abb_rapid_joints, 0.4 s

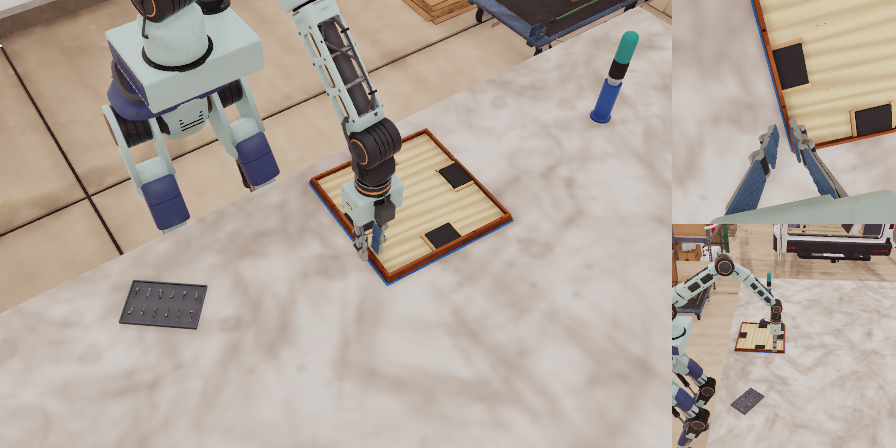R joints -17 52 -8 87 10 42 7, 580 110 50, 0 0 -100, 4 100 0, 21. Torso joints 354. Base. Camera 1208 -375 1099, -53 34 -78, 56 83 -1
MoveAbsJ [-16.9,51.5,-8.3,86.9,9.8,42.3,6.6], vmax, fine, tool0;
g_MoveTo 20.9;
Set_torso [354.4];
Set_base [0.0,0.0,0.0];

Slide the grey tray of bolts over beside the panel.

MoveAbsJ [-8.4,45.5,-6.7,95.5,7.5,39.3,-8.1], vmax, fine, tool0;
g_MoveTo 40.3;
Set_base [0.0,-0.1,0.0];
